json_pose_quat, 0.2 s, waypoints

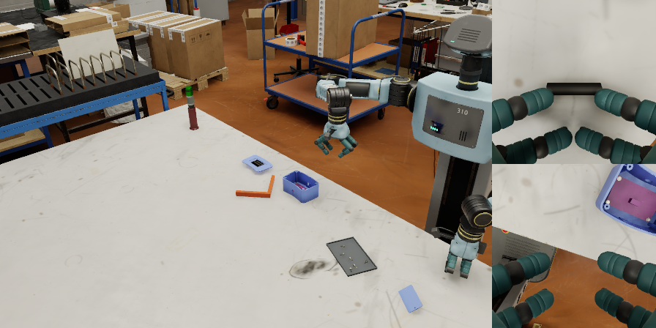R 431 -233 165, 0 1 -100, 34 -94 -1, 35, tips 19 -26 110, 19 26 110, -19 26 110, -19 -25 110. L 466 263 -2, 4 -8 -100, -91 -41 0, 30, tips 19 23 109, 19 -23 109, -19 -9 107, -19 9 107. Base. Camera 1459 639 929, -51 -70 -51, -79 61 -6
{"right": {"position": [0.431, -0.233, 0.165], "rotation": [0.003, -0.985, -0.173, -0.001], "gripper": 0.035, "thumb": [0.019, -0.026, 0.110], "index": [0.019, 0.026, 0.110], "middle": [-0.019, 0.026, 0.110], "ring": [-0.019, -0.025, 0.110]}, "left": {"position": [0.466, 0.263, -0.002], "rotation": [0.024, 0.840, -0.540, 0.037], "gripper": 0.030, "thumb": [0.019, 0.023, 0.109], "index": [0.019, -0.023, 0.109], "middle": [-0.019, -0.009, 0.107], "ring": [-0.019, 0.009, 0.107]}, "base": [0.000, 0.000, 0.000]}

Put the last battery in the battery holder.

{"right": {"position": [0.432, -0.233, 0.165], "rotation": [0.003, -0.985, -0.173, 0.000], "thumb": [0.019, -0.026, 0.111], "middle": [-0.019, 0.026, 0.109], "ring": [-0.019, -0.026, 0.110]}, "left": {"position": [0.466, 0.263, 0.005], "gripper": 0.015, "thumb": [0.019, 0.021, 0.107], "index": [0.019, -0.018, 0.107], "ring": [-0.019, 0.008, 0.107]}}
